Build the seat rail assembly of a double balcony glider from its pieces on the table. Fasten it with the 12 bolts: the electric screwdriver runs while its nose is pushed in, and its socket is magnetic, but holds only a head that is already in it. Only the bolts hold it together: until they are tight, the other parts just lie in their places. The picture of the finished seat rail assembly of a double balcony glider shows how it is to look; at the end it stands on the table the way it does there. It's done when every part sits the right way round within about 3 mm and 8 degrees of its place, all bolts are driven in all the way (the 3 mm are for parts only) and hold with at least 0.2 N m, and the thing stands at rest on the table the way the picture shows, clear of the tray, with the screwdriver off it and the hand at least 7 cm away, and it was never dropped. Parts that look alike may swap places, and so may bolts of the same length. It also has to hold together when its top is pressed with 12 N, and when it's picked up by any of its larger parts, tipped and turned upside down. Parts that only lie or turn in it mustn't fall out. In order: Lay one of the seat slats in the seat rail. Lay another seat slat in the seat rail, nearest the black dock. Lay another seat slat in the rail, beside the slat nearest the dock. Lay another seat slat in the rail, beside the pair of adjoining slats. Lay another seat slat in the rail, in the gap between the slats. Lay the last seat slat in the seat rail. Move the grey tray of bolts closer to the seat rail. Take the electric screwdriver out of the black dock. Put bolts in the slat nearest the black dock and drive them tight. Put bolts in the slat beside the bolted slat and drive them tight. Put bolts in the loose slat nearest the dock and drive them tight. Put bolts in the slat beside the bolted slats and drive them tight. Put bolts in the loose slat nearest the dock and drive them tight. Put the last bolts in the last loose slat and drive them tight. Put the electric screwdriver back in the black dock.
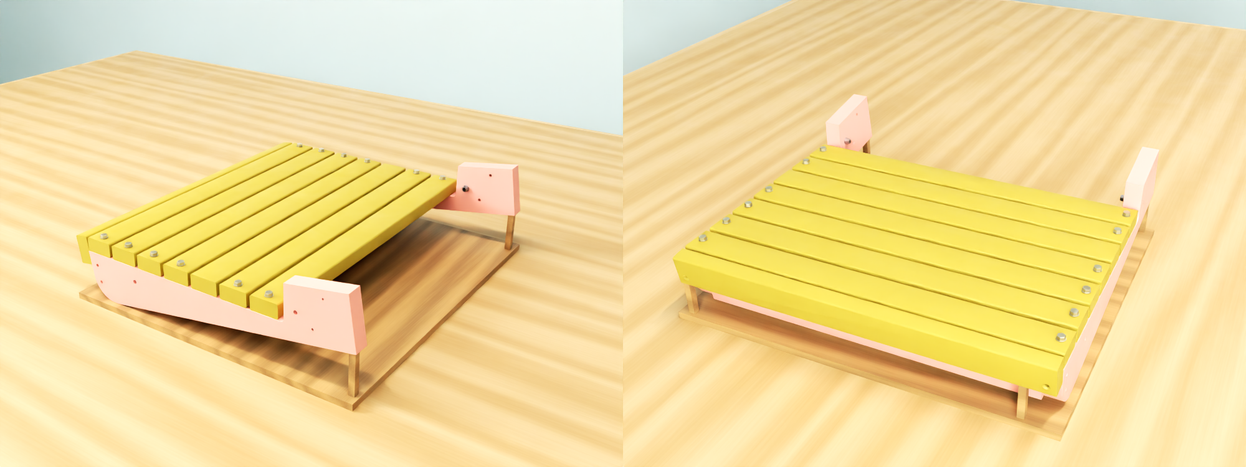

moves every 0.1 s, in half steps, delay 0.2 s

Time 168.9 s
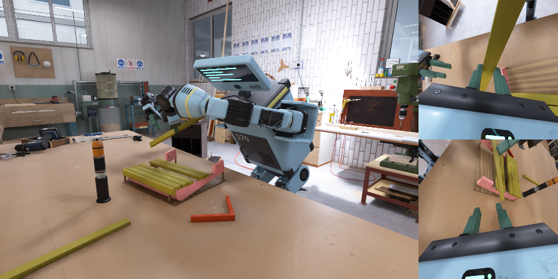C513 R432555572530561426459438433035e465541668 L460553538509575566530561427026e522526465

B492539427
B492539428
B493538428
B493537430
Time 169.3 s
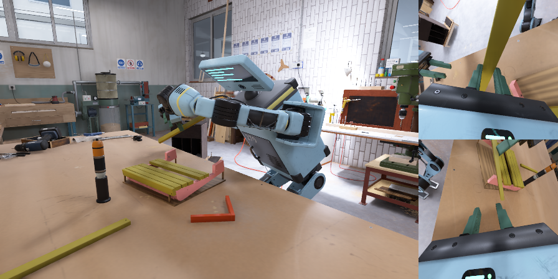C513 R447556592513561422446438443035e500541678 L467553551523575562513561422026e511526467

B493536433
B493533437
B494532440
B494529445
